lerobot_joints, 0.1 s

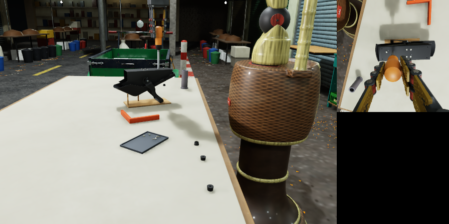R joints 7 4 23 97 0 57 59, 547 -66 342, -1 -1 -100, 91 41 -1, 36. Torso joints 237. Base. Camera 461 1291 400, 2 -95 -31, -100 -3 1
{"j1.pos": 7.3, "j2.pos": 3.7, "j3.pos": 22.7, "j4.pos": 96.9, "j5.pos": -0.1, "j6.pos": 56.9, "j7.pos": 58.9, "grip.pos": 27, "t1.pos": 236.9, "forward.pos": 0.0, "left.pos": 0.0, "turn_left.pos": 0.0}

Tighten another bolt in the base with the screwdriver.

{"j1.pos": 7.2, "j2.pos": 3.5, "j3.pos": 22.6, "j4.pos": 97.1, "j5.pos": -0.3, "j6.pos": 57.0, "j7.pos": 59.2, "grip.pos": 15, "t1.pos": 236.7, "forward.pos": 0.0, "left.pos": -0.1, "turn_left.pos": 0.0}
